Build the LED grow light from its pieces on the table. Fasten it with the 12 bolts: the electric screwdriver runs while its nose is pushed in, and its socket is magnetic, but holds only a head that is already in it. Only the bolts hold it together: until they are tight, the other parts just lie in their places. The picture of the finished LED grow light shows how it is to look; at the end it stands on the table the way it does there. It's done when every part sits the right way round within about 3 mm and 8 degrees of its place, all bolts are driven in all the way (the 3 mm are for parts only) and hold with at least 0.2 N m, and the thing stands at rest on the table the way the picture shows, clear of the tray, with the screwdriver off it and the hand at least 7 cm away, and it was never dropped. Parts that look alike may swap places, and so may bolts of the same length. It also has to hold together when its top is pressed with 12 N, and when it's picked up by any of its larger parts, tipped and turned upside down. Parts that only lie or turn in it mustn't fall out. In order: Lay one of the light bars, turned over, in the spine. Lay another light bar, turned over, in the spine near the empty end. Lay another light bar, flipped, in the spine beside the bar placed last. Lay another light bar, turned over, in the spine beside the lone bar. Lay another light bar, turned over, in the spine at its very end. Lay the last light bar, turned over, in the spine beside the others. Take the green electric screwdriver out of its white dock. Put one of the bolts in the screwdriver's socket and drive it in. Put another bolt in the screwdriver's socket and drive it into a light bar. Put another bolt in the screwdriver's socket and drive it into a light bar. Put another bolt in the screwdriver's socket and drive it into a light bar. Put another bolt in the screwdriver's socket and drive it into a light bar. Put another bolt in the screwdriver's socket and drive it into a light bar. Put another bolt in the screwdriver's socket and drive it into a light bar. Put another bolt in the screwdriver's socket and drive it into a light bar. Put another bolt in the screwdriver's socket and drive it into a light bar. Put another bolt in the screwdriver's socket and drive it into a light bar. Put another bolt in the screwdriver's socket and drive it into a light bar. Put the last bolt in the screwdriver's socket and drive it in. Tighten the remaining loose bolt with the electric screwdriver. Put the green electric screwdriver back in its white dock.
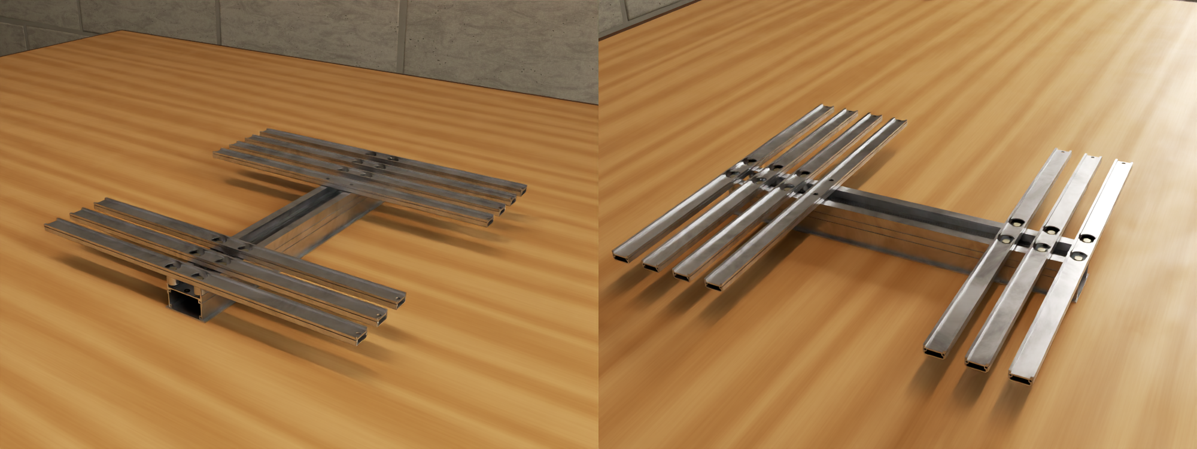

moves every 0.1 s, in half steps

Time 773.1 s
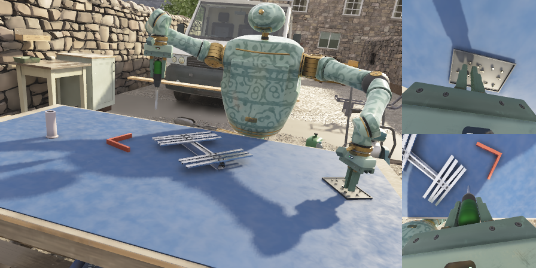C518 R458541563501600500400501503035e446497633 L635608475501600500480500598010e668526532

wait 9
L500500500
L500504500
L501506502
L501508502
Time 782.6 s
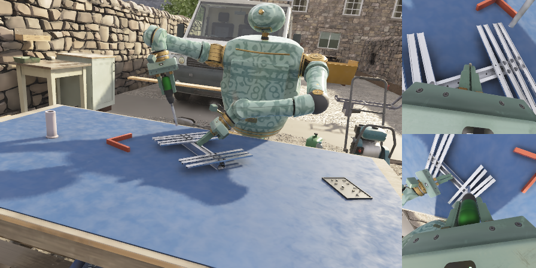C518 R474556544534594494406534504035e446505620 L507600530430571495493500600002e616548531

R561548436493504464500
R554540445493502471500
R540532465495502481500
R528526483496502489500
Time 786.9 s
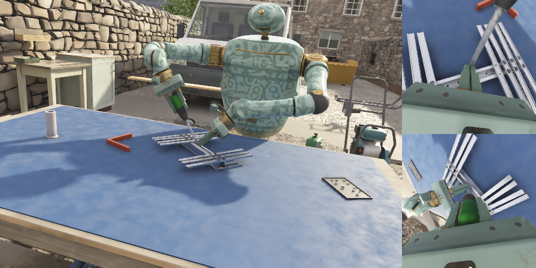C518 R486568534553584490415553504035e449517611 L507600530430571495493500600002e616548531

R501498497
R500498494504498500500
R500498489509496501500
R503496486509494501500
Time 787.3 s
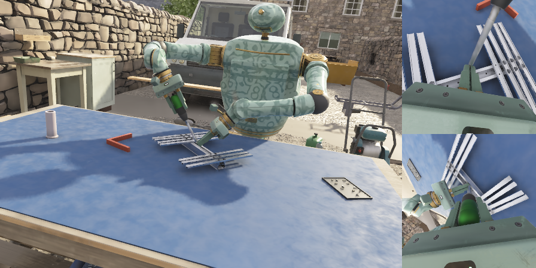C518 R486568532553585493415553504035e450516607 L507600530430571495493500600002e616548531

R504496488510494503500
R504498488509494501500
R502498489509492501500
R502498493500484500500
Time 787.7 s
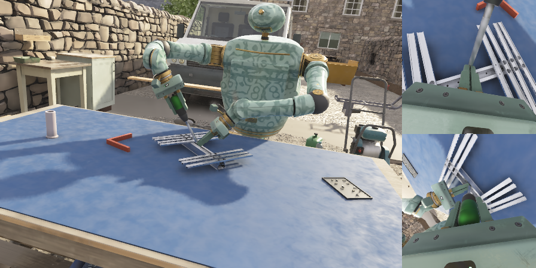C518 R486568529552585502415552504035e455515600 L507600530430572495493500600002e616548531

R502498499489476500500
R501498504482470498500
R501498504480468499500
R501498502480466499500
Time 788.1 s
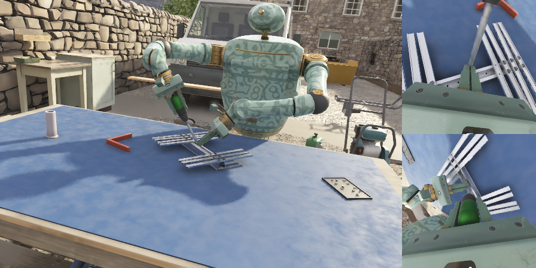C518 R486568529552586503416551484035e455515599 L507600530430571495493500600002e616548531

R501498502482466498500
R501498502482466498500
R501498502480466499500
R501498502480466499500
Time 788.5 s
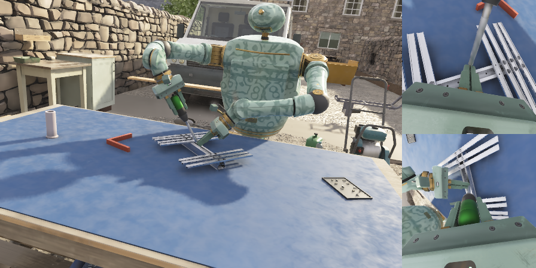C518 R486568529552586504424548456035e455515599 L507600530430571495493500600002e616548531

R501498502480466499500
R500498500482466498500
R500498500482466498500
R501498502483468500500
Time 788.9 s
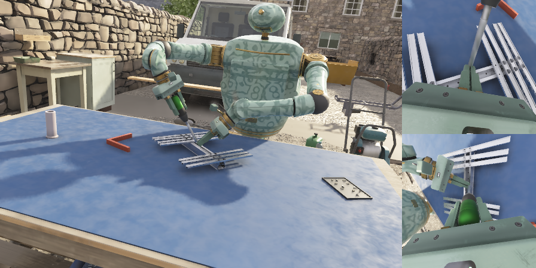C518 R486568528552586505441539430035e456516599 L507600530430571495493500600001e616548531

R501498502483470500500
hold
R501498502500500500500
hold
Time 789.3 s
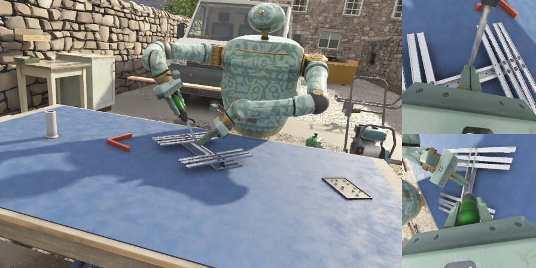C518 R486569528551586505451534420035e456516599 L507600530430571495493500600001e616548531

hold
hold
hold
hold
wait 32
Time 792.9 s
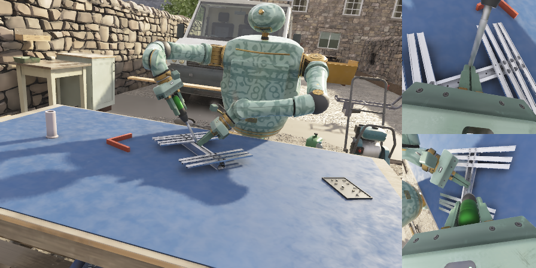C518 R486569528551586504450534421035e456516599 L507600530430571495493500600002e616548531

L500498500500500500514
L500498500500500500508
hold
hold
hold
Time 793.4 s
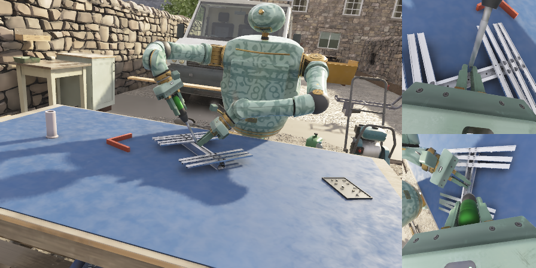C518 R486569528551586505450534421035e456516599 L507600530430571495493499600009e616547531

hold
R501496502
R499494503 L505496502
R496488501 L511490502
R494484500 L520480501
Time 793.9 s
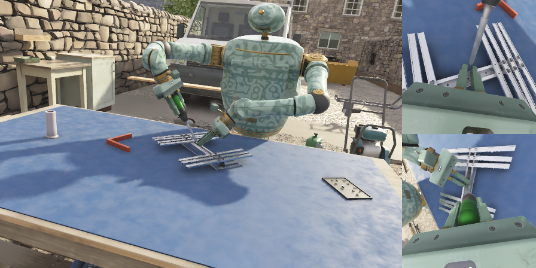C518 R486568528551586505450534421035e456516599 L508599530430571495493499600009e617547530

R499482496499500503500 L532476498499502498500
R515484488498500507500 L545480493496504495500
R533486479498500511500e517480478 L561490485493508492500
R552488467496500519500 L580498473489516487500
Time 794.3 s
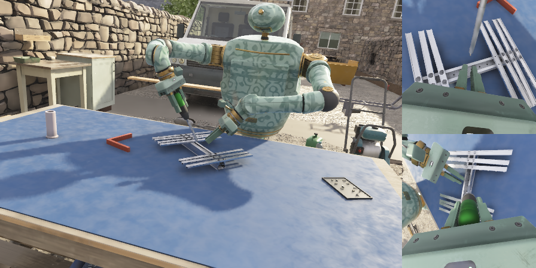C518 R489565526547588504448531420035e458513597 L517596529432573495496503600009e625543528

R565486458496500523500 L595502463485520482500e562448482
R572486453497500525500 L603504460483522479500
R574484452495502526500 L604504460483524479500
R574484454495502526500 L606504459485526478500
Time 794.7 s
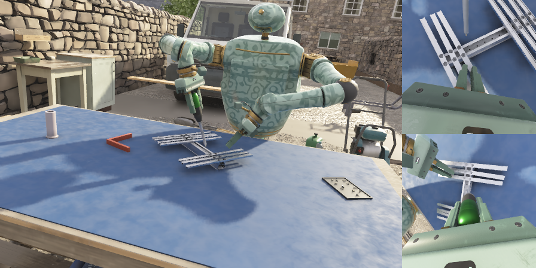C518 R503563516530595501443519420035e468508586 L538597520442582495513514598009e639533525

R574484454495500526500 L608504458485526478500
R574486454495500526500 L608504458488526479500
R570488458494500524500 L606504459488526479500
R553496466495500519500 L606502459488526479500
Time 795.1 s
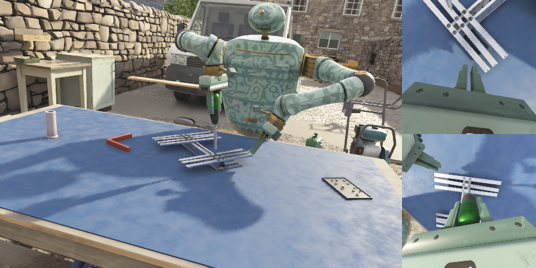C518 R519560506511599498440505420035e486503575 L561598511454589497533521592009e653526526

R536506477497500514500 L608504458489528478500
R519520488 L606504457489528478500
R507530495 L606504457491528478500
R500524500 L607502456491528478500
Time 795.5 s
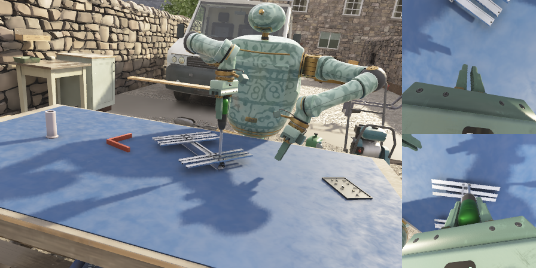C518 R524565502505600497440501420035e493505571 L583598502467594497554521581009e663521529

R499512503 L608502458492528479500
L608500458494530479500e527478513
L606502457496530478500
L607502454497528480500
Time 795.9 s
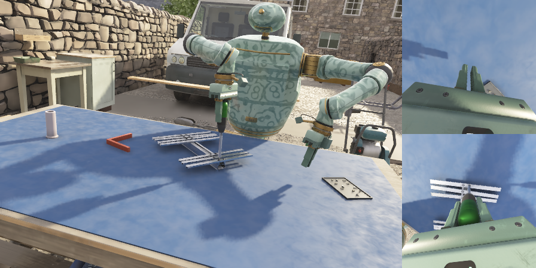C518 R524566502505600497440500420035e493506571 L603599494479598498571516569009e670517532

L607504456497528480500
L608504458497530480500
L603504460498528479500
L584512468500522483500
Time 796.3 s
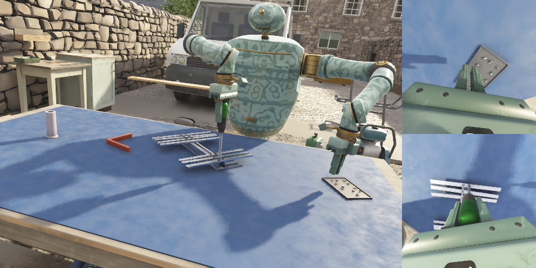C518 R524566502505600497440501420035e493506571 L628600484494600499587505550009e673516534

L561524474499516487500
L534534487499510492500
L513534495
L503526501
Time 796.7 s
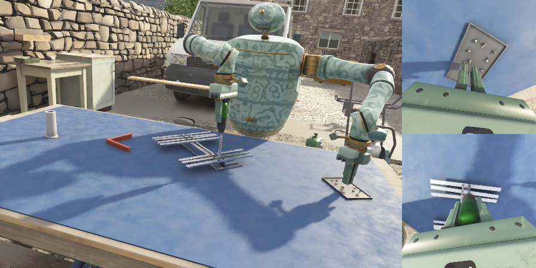C518 R524566502505600497440501420035e493506571 L637607480500600500591500542009e672519534

L500514500
hold
hold
hold
hold
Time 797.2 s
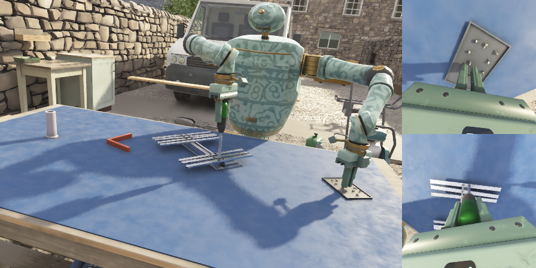C518 R524566502505600497440501420035e493506571 L637609480500600499591500542009e671520533

hold
hold
hold
hold
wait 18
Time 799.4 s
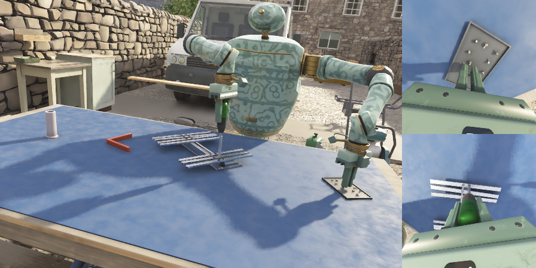C518 R524566502505600497440501420035e493506571 L637609480500600499591500542009e671520533

hold
hold
hold
hold
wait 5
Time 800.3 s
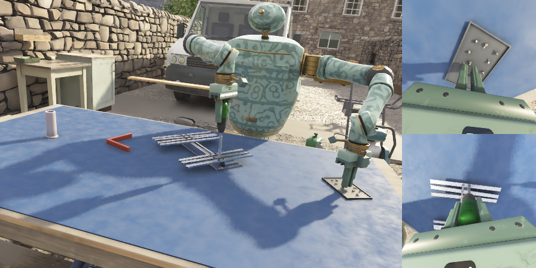C518 R524566502505600497440501420035e493506571 L637609480500600499591500542009e671520533

hold
hold
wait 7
R500500500
R500506500501500502500 L501500502
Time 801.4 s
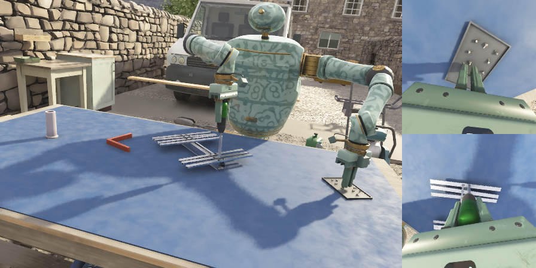C518 R524567502505600497440501420035e493506571 L637609480500600499591500542009e671520533

R500508500 L501502502500502500500
R502504499 L501506502500504500500
R502500499 L501508502500504500500
L501508502500506500500
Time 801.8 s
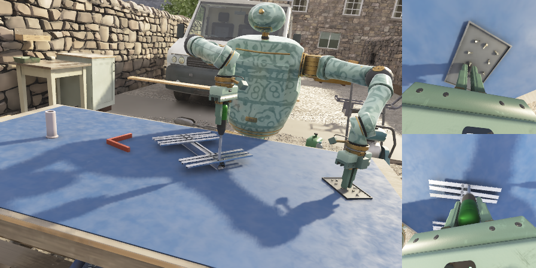C518 R524568502504600497440500420035e494507571 L637610480500600499591500541009e671521533

R501498502501500502500 L501508502
R500500500 L501510502
hold
hold
